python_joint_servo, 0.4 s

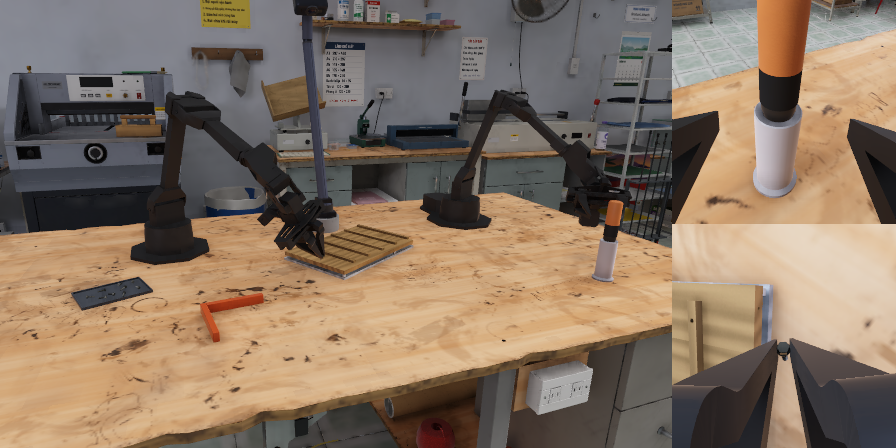R joints 33 19 98 33 54 -19, 400 -144 833, -7 48 -87, 54 -72 -44, 6. L joints -31 18 110 88 60 57, 547 557 899, 77 -55 -34, -58 -81 0, 63. Camera 1417 -471 1230, -90 33 -29, 34 94 1
right.servo_j([0.573, 0.340, 1.716, 0.577, 0.945, -0.327])
right.gripper.move(0.006)
left.servo_j([-0.540, 0.319, 1.921, 1.532, 1.041, 0.986])
left.gripper.move(0.063)

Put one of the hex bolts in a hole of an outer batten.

right.servo_j([0.772, 0.364, 1.674, 0.577, 0.894, -0.493])
right.gripper.move(0.000)
